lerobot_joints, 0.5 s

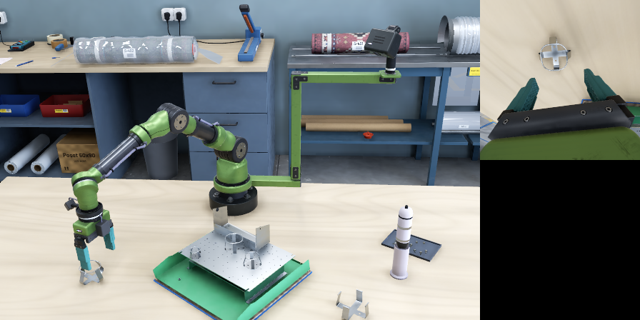R joints 31 49 -8 65 -16 79 -132, 445 -314 86, -1 0 -100, -94 33 1, 90. Camera 1553 246 907, -90 -13 -42, -12 99 -4
{"j1.pos": 30.7, "j2.pos": 48.6, "j3.pos": -8.2, "j4.pos": 64.9, "j5.pos": -16.0, "j6.pos": 79.4, "j7.pos": -131.8, "grip.pos": 96}

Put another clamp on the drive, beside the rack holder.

{"j1.pos": 33.6, "j2.pos": 53.2, "j3.pos": -9.0, "j4.pos": 61.2, "j5.pos": -14.5, "j6.pos": 78.3, "j7.pos": -129.4, "grip.pos": 96}
